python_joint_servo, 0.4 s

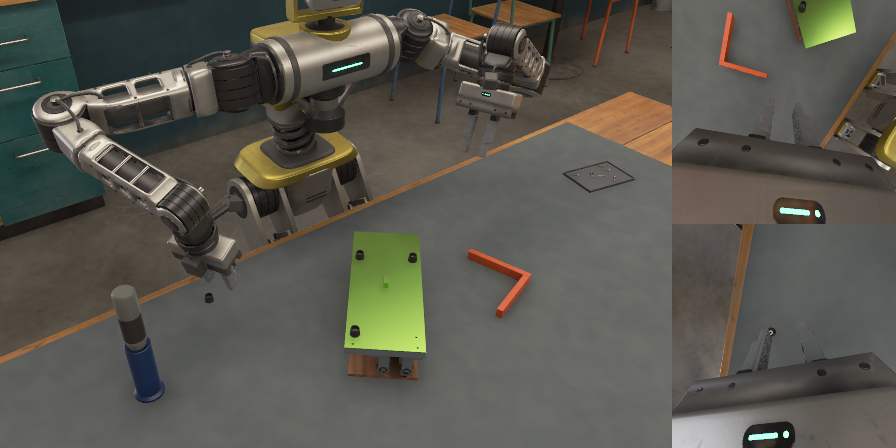R joints 100 107 -116 126 -84 82 -100, 217 -372 64, -17 28 -95, 89 46 -2, 38. L joints 56 52 -37 134 -88 100 1, 336 147 214, 12 -36 -92, -95 -31 0, 26. Torso joints 353. Base. Camera 998 -710 785, -64 50 -59, 61 79 1
right.servo_j([1.741, 1.870, -2.032, 2.197, -1.463, 1.429, -1.746])
right.gripper.move(0.038)
left.servo_j([0.984, 0.904, -0.641, 2.334, -1.542, 1.742, 0.010])
left.gripper.move(0.026)
torso.move(0.353)
base.move(0.000, 0.000, 0.000)

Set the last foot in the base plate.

right.servo_j([1.717, 1.958, -2.080, 2.151, -1.458, 1.408, -1.927])
left.servo_j([0.984, 0.903, -0.642, 2.333, -1.542, 1.742, 0.011])
